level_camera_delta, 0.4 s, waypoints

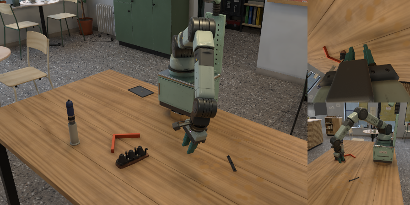R 129 768 1130, -21 94 27, 41 33 -85, 30. Camera 883, -1 45 89, 100 1 0

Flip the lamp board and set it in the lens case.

R598513491496435475500
